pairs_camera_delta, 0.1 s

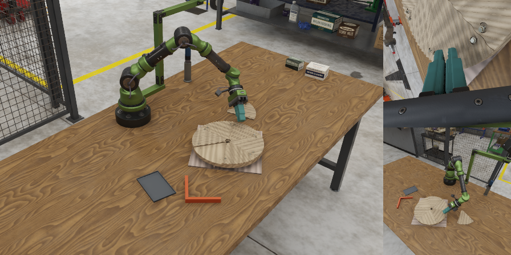R 224 -40 1827, 15 95 -28, -38 32 87, 6. Camera 1079, 2 -82 -57

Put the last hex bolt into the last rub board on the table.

position x=+9 y=-7 z=+14 rotation rx=-3.3 ry=-9.0 rz=+0.7 grip=-2
